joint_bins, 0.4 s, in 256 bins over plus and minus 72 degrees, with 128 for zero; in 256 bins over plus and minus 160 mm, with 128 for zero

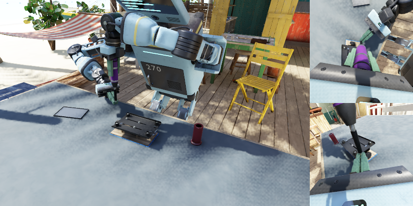R joints 87 66 -84 137 10 -15 -126, 426 -90 104, 48 83 -29, 87 -50 0, 2. L joints 138 1 -82 87 106 -96 -1, 431 -82 257, 0 -4 -100, -100 0 0, 33. Torso joints 339. Base. Camera 1107 476 566, -78 -40 -47, -47 88 4

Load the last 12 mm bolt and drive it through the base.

126 128 129 128 127 128 128 39 128 128 128 128 128 128 128 1 128 128 128 128
